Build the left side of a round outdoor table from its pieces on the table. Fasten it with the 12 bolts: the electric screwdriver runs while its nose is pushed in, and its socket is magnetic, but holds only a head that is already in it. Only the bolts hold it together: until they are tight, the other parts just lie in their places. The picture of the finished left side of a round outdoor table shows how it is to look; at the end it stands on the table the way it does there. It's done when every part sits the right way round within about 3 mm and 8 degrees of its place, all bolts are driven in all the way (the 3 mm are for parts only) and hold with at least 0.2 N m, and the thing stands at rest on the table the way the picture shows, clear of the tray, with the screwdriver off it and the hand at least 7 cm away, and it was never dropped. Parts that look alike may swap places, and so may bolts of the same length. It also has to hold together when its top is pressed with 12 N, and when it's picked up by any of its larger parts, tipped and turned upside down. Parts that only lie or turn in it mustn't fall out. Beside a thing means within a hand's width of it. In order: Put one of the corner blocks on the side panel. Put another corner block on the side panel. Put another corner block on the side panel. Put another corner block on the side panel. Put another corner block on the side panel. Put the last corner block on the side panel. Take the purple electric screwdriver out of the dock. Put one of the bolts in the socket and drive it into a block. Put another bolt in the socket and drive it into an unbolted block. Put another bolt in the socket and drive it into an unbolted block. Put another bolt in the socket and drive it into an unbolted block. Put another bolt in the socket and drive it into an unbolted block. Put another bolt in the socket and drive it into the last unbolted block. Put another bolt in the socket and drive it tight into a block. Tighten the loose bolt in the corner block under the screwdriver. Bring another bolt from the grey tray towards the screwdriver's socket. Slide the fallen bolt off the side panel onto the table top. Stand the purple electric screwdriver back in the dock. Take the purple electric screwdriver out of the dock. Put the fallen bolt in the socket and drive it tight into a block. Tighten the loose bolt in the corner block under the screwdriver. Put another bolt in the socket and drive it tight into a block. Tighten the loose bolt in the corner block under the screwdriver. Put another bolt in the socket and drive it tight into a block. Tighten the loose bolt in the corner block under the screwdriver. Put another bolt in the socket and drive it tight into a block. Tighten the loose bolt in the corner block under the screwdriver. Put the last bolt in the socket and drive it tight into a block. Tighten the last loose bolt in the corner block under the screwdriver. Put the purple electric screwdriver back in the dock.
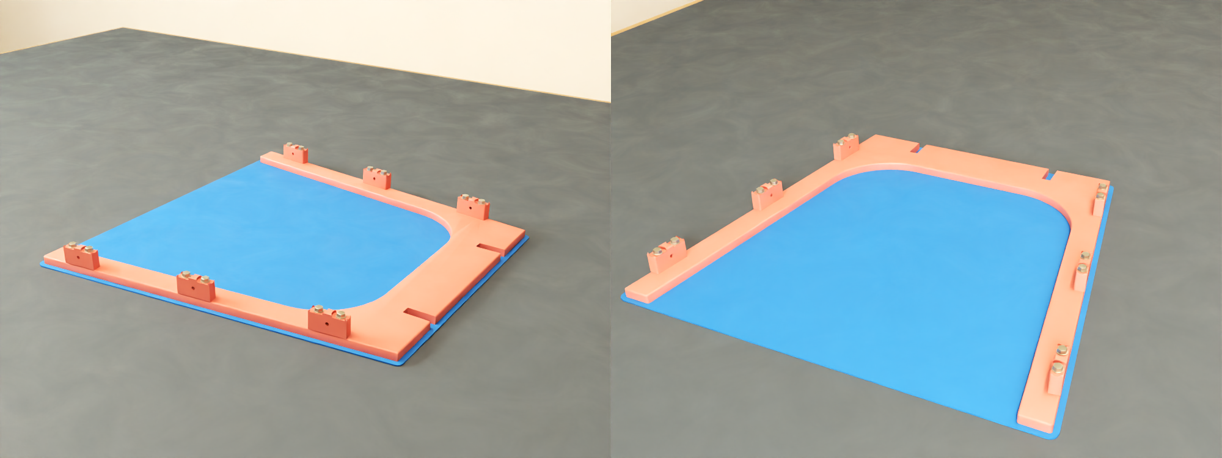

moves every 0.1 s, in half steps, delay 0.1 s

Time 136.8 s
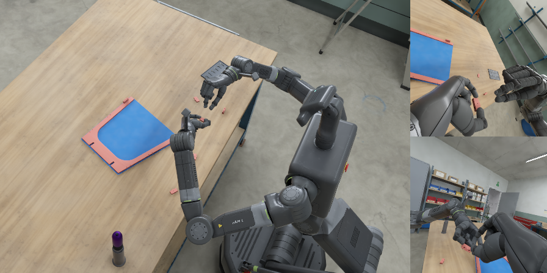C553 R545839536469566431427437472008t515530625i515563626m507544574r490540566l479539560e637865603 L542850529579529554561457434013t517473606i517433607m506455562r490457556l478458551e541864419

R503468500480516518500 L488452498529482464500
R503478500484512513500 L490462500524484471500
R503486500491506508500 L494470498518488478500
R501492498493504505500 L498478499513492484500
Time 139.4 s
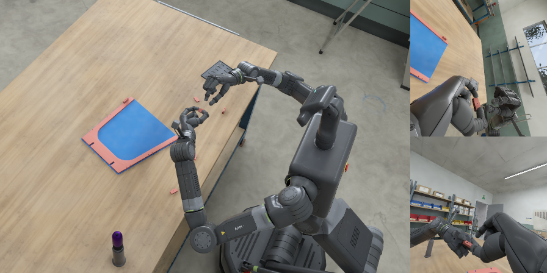C553 R545831536451547426436424494008t515530625i515563626m507544574r490540566l479539560e642870602 L539836529571488570559455433013t517473606i517433607m506455562r490457556l478458551e546873416

R486514479500498503500e486508491
R488512477500498503500
R488510477
R488510477
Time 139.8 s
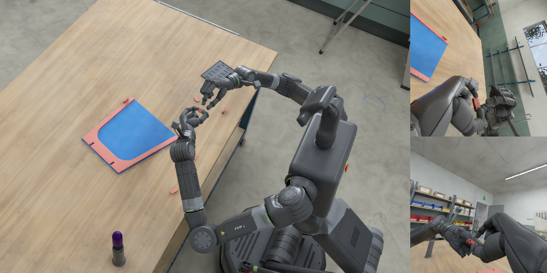C553 R542834533451546426437423493008t515531625i515563626m507544574r490540566l479539560e639872601 L539836529571488570559455433013t517473606i517433607m506455562r490457556l478458551e546873416

R490508484
R493506489
R498502493
hold
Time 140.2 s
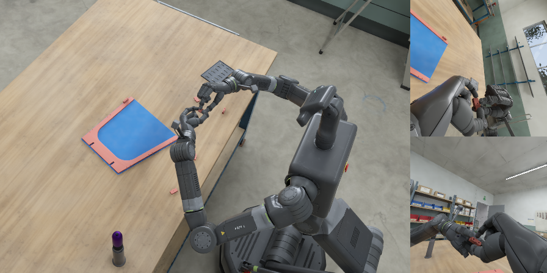C553 R540836529451546426437423494008t515530625i515563626m507544574r490540566l479539560e637873599 L539836529571488570559455433013t517473606i517433607m506455562r490457556l478458551e546873416

R501498498
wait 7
Rt500506500i501494500
hold
Ri501494500
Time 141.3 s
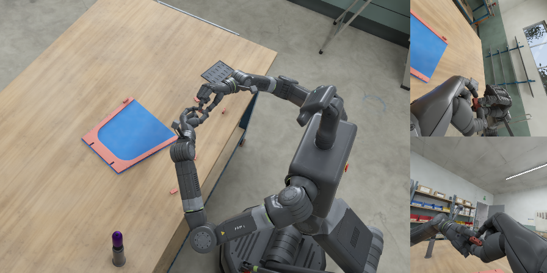C553 R539836529451546426437423494007t515531625i516562626m507544574r490540566l479539560e637873599 L539836529571488570559455433013t517473606i517433607m506455562r490457556l478458551e546873416

Rt500505500i500494500
Rt500505500i500499500
Rt500503500
Rt500504498i501493497r500500499l500500499
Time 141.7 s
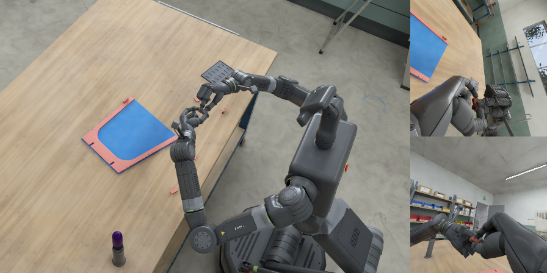C553 R539836529451546426437423494000t515537625i516557627m507544574r490540566l479539560e637873599 L539836529571488570559455433013t517473606i517433607m506455562r490457556l478458551e546873416

Rt501508497i502487496m500500497r500500497l500500497
Rt501511496i502484495
Rt501511496i502486495m500500497r500500497
Rm500500497r500500497l501500497 Lt501494498
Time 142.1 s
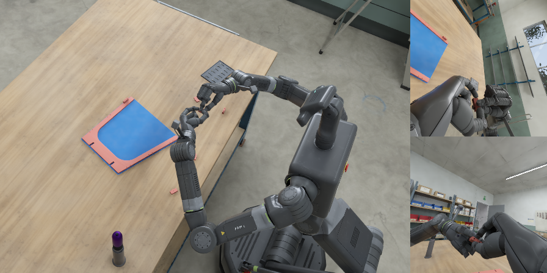C553 R539836529451546426437423494000t515538624i516556626m507544572r490540564l479539558e637873599 L539836529571488570559455433013t516473606i517433607m506455562r490457556l478458551e546873416

Rm500500497
Rm500500497r500500497
Rm500500497r500500497l500500498
Rm500500497l500500498
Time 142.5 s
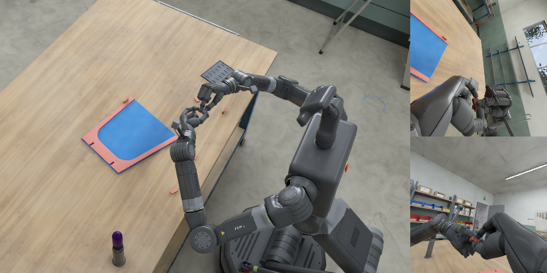C553 R539836529451546426437423494000t515538624i516555626m507544568r490540561l480539555e637873599 L539836529571488570559455433013t516473606i517433607m506455562r490457556l478458551e546873416

Rm500500497r500501497l500500498
Rm500500497l500501498
Rm500500497 Lt501497499i501503499
Rm500501498r499501499 Lt500500499i500501500
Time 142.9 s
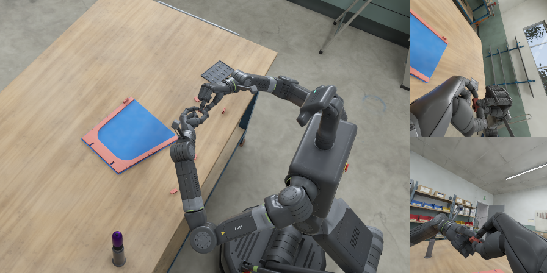C553 R539836529451546426437423494000t515538624i516555626m507544565r491541557l479540552e637873599 L539836529571488570559455433013t516473606i517433607m506455562r490457556l478458551e546873416

Rl500501499 Lt500501500i500499500
Rr499501499 Lt500502500i500498500
Rr500501499 Lt500503501i500497500
Ri502488496r500502499l500501500 Lt499507500i499494500m500501504r500501502l500501501
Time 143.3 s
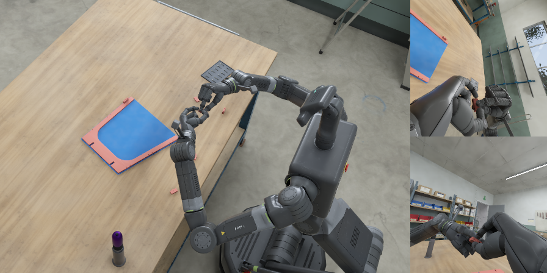C553 R539836529451546426437423494000t515537624i516555626m507545563r490542556l479541551e637873599 L539836529571488570559455433015t516473606i517433607m506455562r490457556l478458551e546873416

Lt498509500i498491500m500502507r500502506l501502505
Lt499507500i499493500m500501509r500502504l500502504
Rt501512496 Lt500504500r500503504l501502504
Lm500499505r500502504l500501504
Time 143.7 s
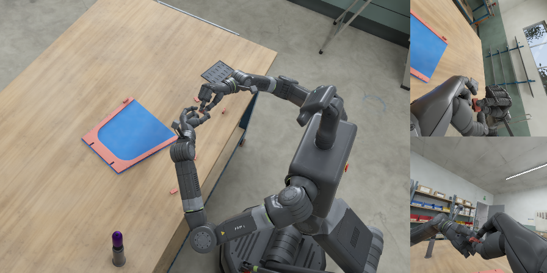C553 R539836529451546426437423494000t515537624i516555626m507545563r490543556l478542551e637873599 L539836529571488570559455433026t515482606i516424608m506457569r490459560l479460554e546873416

hold
Lm500500502
Lr500500502l500500502
hold
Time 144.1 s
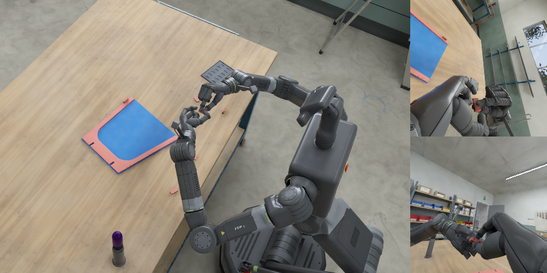C553 R539836529451546426437423494000t515538624i516555626m507545563r490543556l478542551e637873599 L539836529571488570559455433028t516483607i516423608m506456574r490461565l478461559e546873416

hold
Lr500499501
hold
hold
hold
hold
Rt502512496
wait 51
Rt503512496
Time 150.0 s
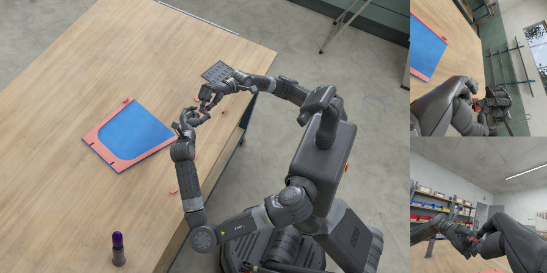C553 R539836529451546426437423494000t515538624i516555626m507545563r490543556l478542551e637873599 L539836529571488570559455433028t516483607i516423608m506456574r490460566l478461560e546873416

hold
hold
Rt502512496
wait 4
Rt501512496
hold
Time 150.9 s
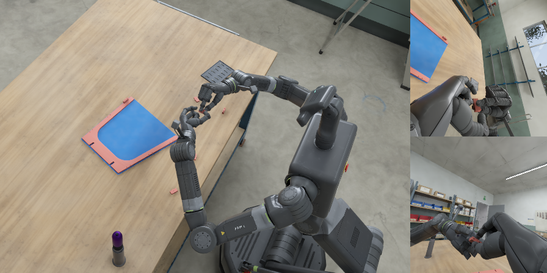C553 R539836529451546426437423494000t516537624i516555626m507545563r490543556l478542551e637873599 L539836529571488570559455433028t516483607i516423608m506456574r490460566l478461560e546873416

hold
hold
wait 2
R507494504 L498498496
R513488513 L489500488
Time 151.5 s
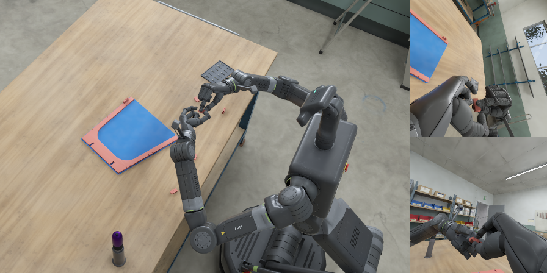C553 R539836529451546426437423494000t515538624i516555626m507545563r490543556l478542551e637873599 L539836529571488570559455433028t516483607i516423608m506456574r490460566l478461560e546873416

R515494523501506496500 L482504472498502506500
R510506529503514487500 L477510453493504515500
R498528524506524477500 L475514433486506527500
R484550513511534468500 L473518419480508540500
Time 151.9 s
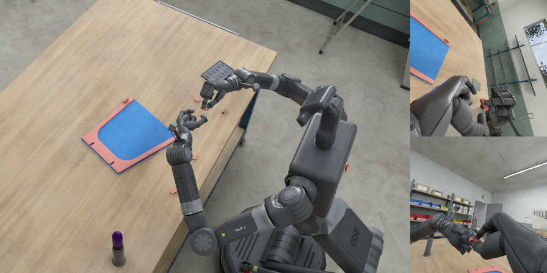C553 R541836533450548428434425496000t515538624i516555626m507545563r490543556l478542551e640872601 L536838524572492569560456433028t516483607i516423608m506456574r490460566l478461560e546872413

R473566504513542462500 L477520411478510549500
R466570503513546459500 L478522407475512552500
R465570505513546459500 L481522407474512554500
R465570505513546459500 L484524409473512555500
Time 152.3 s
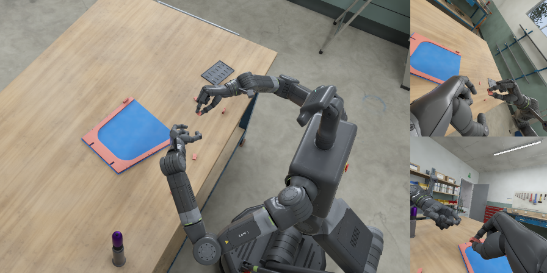C553 R536849536448566446418444510000t515538624i516555626m507545563r490543556l478542551e636873598 L530843507573525563568466435028t516483607i516423608m506456574r490460566l478461560e547865402

R466574503514546457500 L486526409473512555500
R466574503516546459500 L486524409473512553500e521460440
R465574505516546459500 L486524409473512553500
R465574505514546457500 L488524410471512554500
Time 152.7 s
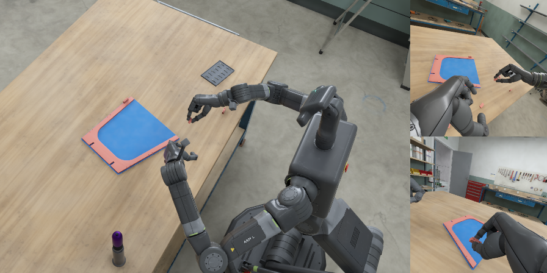C553 R529865538456584468412466533000t515538624i516555626m507545563r490543556l478542551e623874590 L526850488562560550573480434028t516483607i516423608m506456574r490460566l478461560e550858390

R465574505514546457500 L489522416474512551500
R465574505514544457500 L491520426479510545500
R467572506514542460500 L497516438482508537500
R471564504512538463500 L499512453484506529500
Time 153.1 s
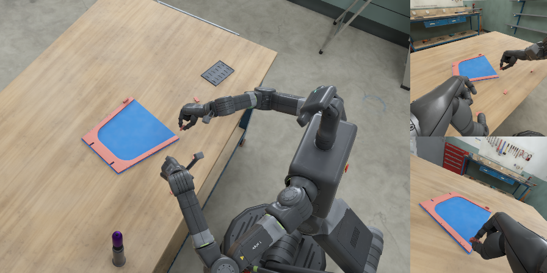C553 R522880540475596487419487557000t515538624i516555626m507545563r490543556l478542551e609872578 L523856470539586534572494431028t516483607i516423608m506456574r490460566l478461560e557851378

R476550504510532472500e452478445 L500508469489504520500
R482538503508524478500 L500506482493504512500
R487526503506516487500 L500502490496502507500
R493516499503510490500
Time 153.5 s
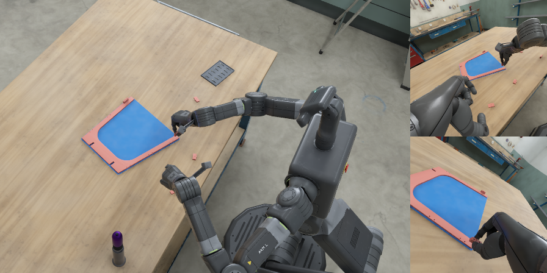C553 R518891541493600496431498573000t515538624i516555626m507545563r490543556l478542551e599869567 L522859463527593526571499429028t516483607i516423608m506456574r490460566l478461560e562848372

R496508499502506494500 L504498498500500503500
R497502500
L503498500
R502500501
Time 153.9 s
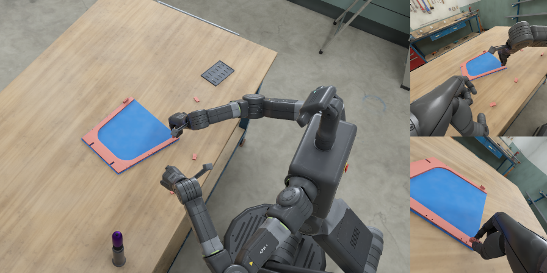C553 R516895541500600499436501577000t515538624i516555626m507545563r490543556l478542551e597867563 L522859462525594525570501429028t516483607i516423608m506456574r490460566l478461560e563847371

hold
hold
hold
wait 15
R500498500502502501500
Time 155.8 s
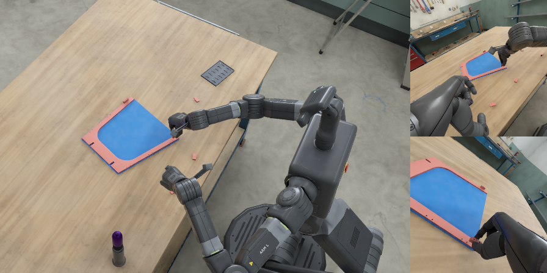C553 R516895541500600499436501577000t515538624i516555626m507545563r490543556l478542551e597868564 L521859462525594525570501429028t516483607i516423608m506456574r490460566l478461560e563847371

R498502496503504503500
R498504493503504503500
R496506492505502504500
R495504493505502504500
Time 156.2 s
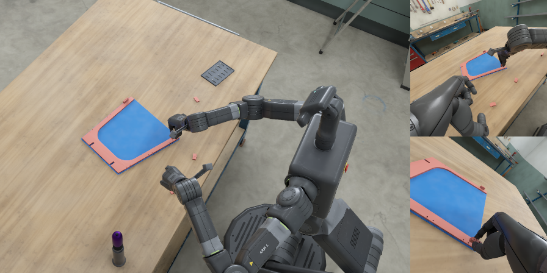C553 R515896540499600501438498578000t515538624i516555626m507545563r490543556l478542551e597868562 L521859462525594525570501429028t516483607i516423608m506456574r490460566l478461560e563847371

R495504493503504505500
R495504493503504505500
R495506493505504504500e495494491
R495506493505504504500
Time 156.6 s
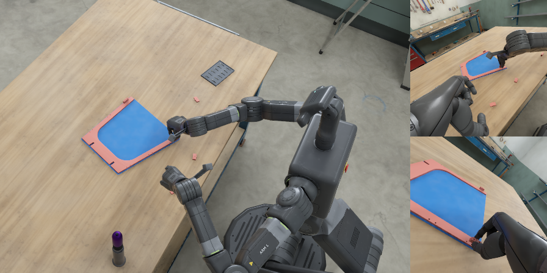C553 R514897539496600504440494580000t515538624i516555626m507545563r490543556l478542551e596868560 L521859462525594525570501429028t516483607i516423608m506456574r490460566l478461560e563847371

R498506496e494490498
R501510498
R503508503
R502508501
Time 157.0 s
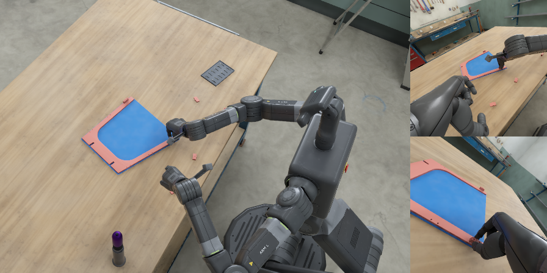C553 R513899538494600506441492580000t515538624i516555626m507545563r490543556l478542551e595867560 L521859462525594525570501429028t516483607i516423608m506456574r490460566l478461560e563847371

R503506500
hold
R501500498
R500500500
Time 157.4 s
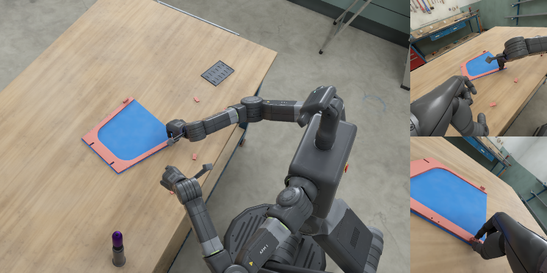C553 R513901538494600506441492581000t515538624i516555626m507545563r490543556l478542551e595868559 L521859462525594525570501429028t516483607i516423608m506456574r490460566l478461560e563847371

R502500501
hold
hold
hold
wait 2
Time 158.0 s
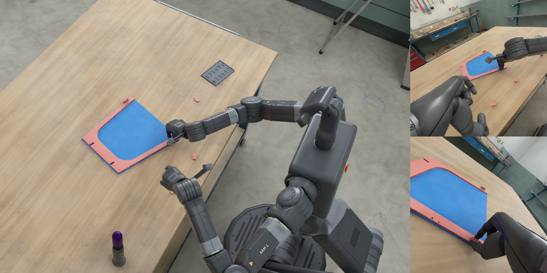C553 R513901538494600506441492580000t515538624i516555626m507545563r490543556l478542551e595868559 L521859462525594525570501429028t516483607i516423608m506456574r490460566l478461560e563847371

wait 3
Rt501508497i501492497
Rt500502499i500498499
Rt500499500i500501500
Rt500499500i500501500
Rt500498500i500502500
Rt500497500i499502500
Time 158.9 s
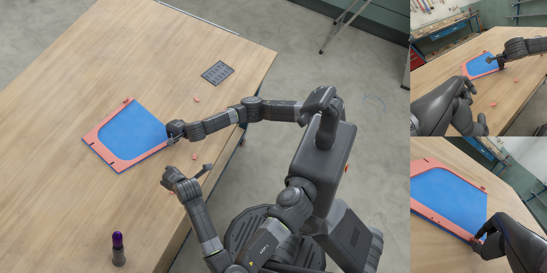C553 R513901538494600506441492581000t515536624i516557626m507545563r490543556l478542551e595868559 L521859462525594525570501429028t516483607i516423608m506456574r490460566l478461560e563847371

Rt500493500i499508499m500500502r500499502l500499501
Rm500501504r500496504l501498505
Rt500497500i499505500m500499505r500499505l500499503
Ri500502500m500498508r500499503l501498506
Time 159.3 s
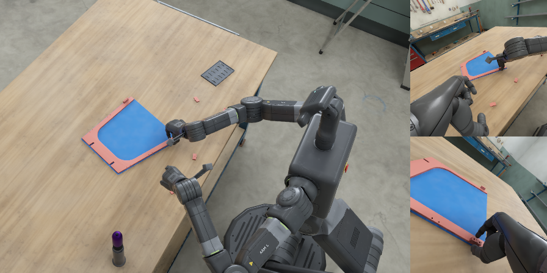C553 R513901538494600506441492581008t515530624i515562625m507545565r490542558l478541552e595868559 L521859462525594525570501429028t516483607i516423608m506456574r490460566l478461560e563847371

Rr500501504
hold
Rm499500502r500501503l500500502
Rm499500502r500500502
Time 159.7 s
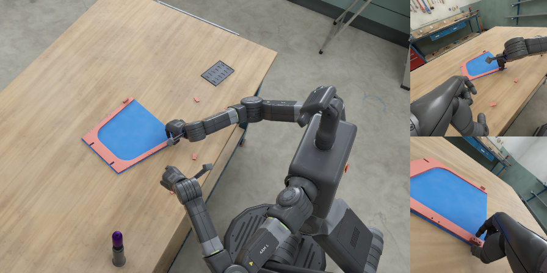C553 R513901538494600506441492580009t515530624i515564625m507543573r490541563l479539559e595868559 L521859462525594525570501429028t516483607i516423608m506456574r490460566l478461560e563847371

Rl500500501
Rr500499501
Rr500499501
hold
Rr500499501
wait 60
R503488500e496488502 L502498501502504501500
R504476501 L502498501503508503500
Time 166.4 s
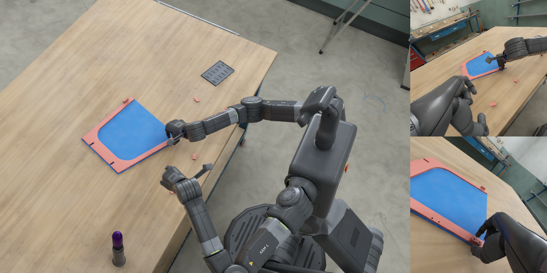C553 R513901538494600506441492580009t515530624i515564625m506543574r490540566l479539559e595868559 L521859462525594525570501428028t516483607i516423608m506456574r490460566l478461560e563847371

R507462501500490500500 L502498501508514506500
R511456499500478500500 L503498500512522507500
R515464494501462498500 L503498500516530508500
R522482489500448497500 L504498501520536511500
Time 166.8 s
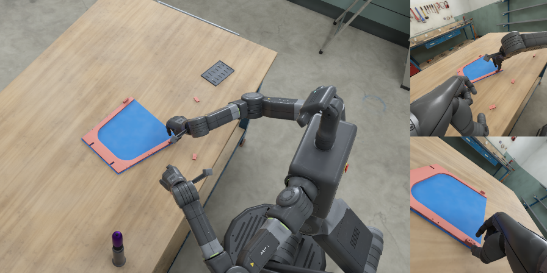C553 R514894537494600505434492574009t515530624i515564625m506543574r490540566l479539559e596865562 L521859462524593528561508421028t516483607i516423608m506456574r490460566l478461560e565847370

R524498486500438497500 L504498501521536512500
R524504486500434497500e534506556 L504498501520534511500
R524504486500434497500 L504498501514526509500
R524502486500434497500 L502498501511520506500
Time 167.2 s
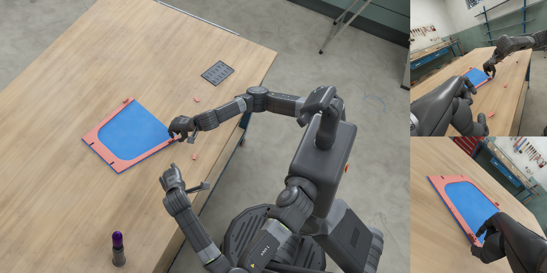C553 R518894535494600503411493546009t515530624i515564625m506543574r490540566l479539559e601866573 L522859462525591534542521412028t516483607i516423608m506456574r490460566l478461560e566850370

R525502485500436497500 L502496501507514504500
R527502486501436498500 L502498501505508504500
R526504487501434498500 L504498501502504501500
R526504487500434497500
